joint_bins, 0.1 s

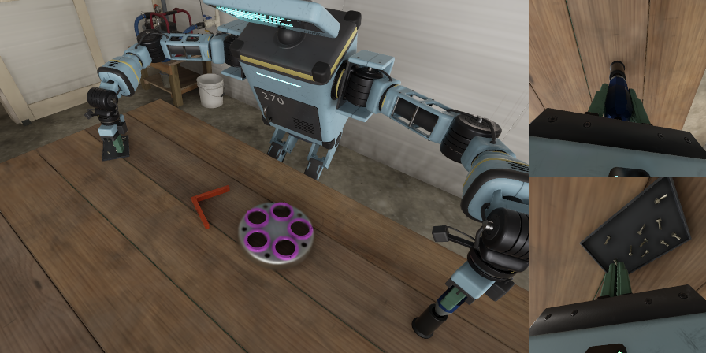R joints 118 69 -105 87 -90 73 76, 507 -489 25, 1 0 -100, -84 -54 -1, 2. L joints 124 70 -90 59 -91 94 -123, 509 643 158, 0 0 -100, -92 38 1, 33. Torso joints 363. Base. Camera 963 459 713, -63 -39 -67, -56 83 4

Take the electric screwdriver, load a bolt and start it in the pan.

130 129 130 132 130 130 122 0 134 127 130 126 125 136 127 0 128 128 128 128
